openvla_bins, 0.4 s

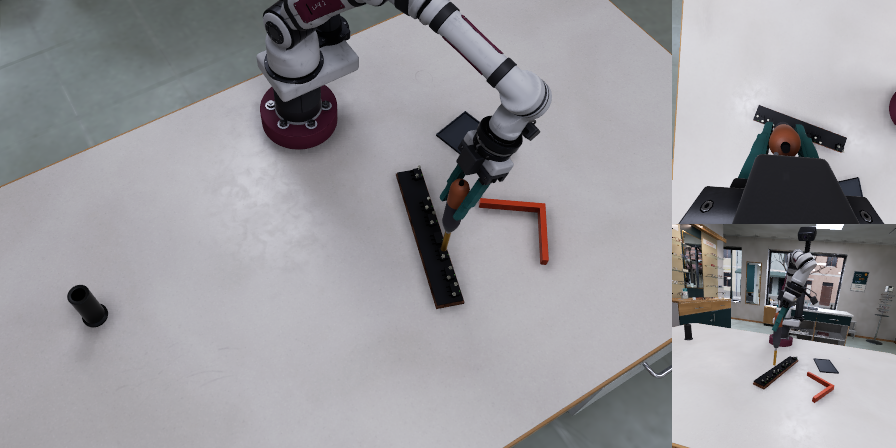R 198 -34 1133, -29 61 74, -45 -77 45, 32. Camera 1184, -1 -51 -86

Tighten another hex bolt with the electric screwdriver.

130 133 136 128 128 128 1
